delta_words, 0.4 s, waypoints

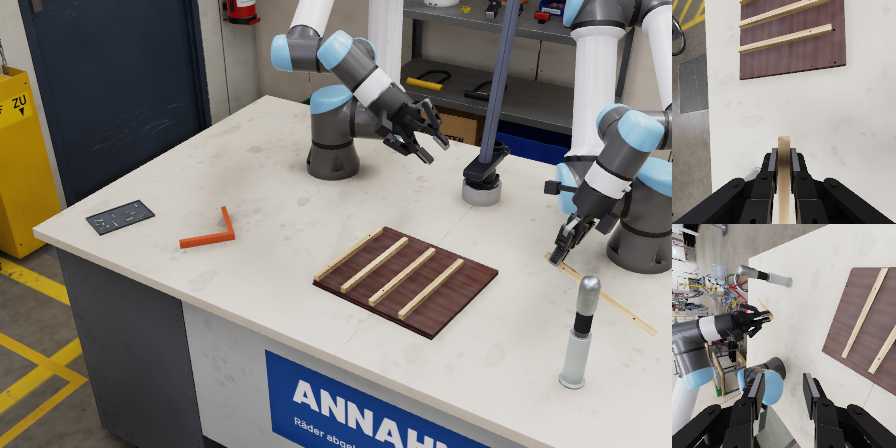R 180 706 1397, 70 64 -33, -59 77 23, 42. L 419 853 1229, -41 91 -7, 59 32 74, 12. Camera 1026, -1 54 84, 100 2 0

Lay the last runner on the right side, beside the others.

R left 35 down 3 near 56 tipaway 9 ccw 6 tipleft 18 L left 80 up 42 away 95 tipnear 7 cw 21 tipleft 14 close 10
